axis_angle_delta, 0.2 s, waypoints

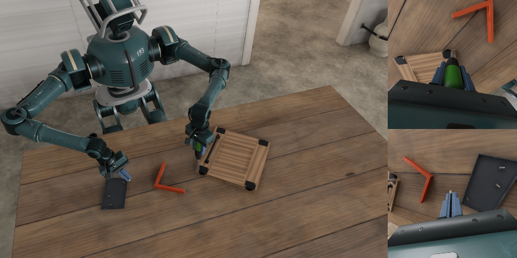R 474 -185 832, 20 35 -92, 4 -94 -35, 2. L 552 110 923, 0 -1 -100, -95 -31 0, 32. Base. Camera 1191 -274 1847, -59 33 -73, 49 87 0

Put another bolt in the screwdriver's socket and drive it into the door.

right position: 0.1 0.9 0.3; rotation: 0.05 -0.49 0.87 8.6; gripper: 0.0
left position: 0.0 0.0 -0.8; rotation: 0.35 -0.84 -0.42 0.1; gripper: 0.0
base: 0.0 0.0 0.0
